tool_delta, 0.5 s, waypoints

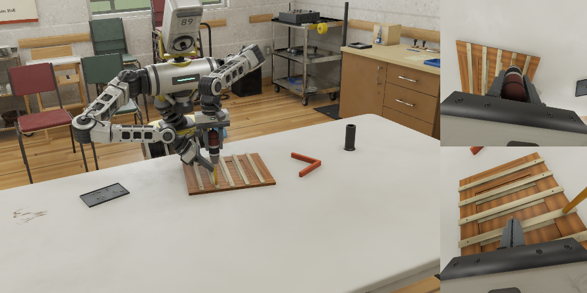R -69 702 1440, 71 70 3, 5 -1 -100, 2. L -50 569 1334, 1 100 -1, -99 1 -14, 36. Base. Camera 734, -2 39 92, 100 5 0

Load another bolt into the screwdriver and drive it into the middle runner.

R497500502500499500498 L500499488500500500464 B500500500
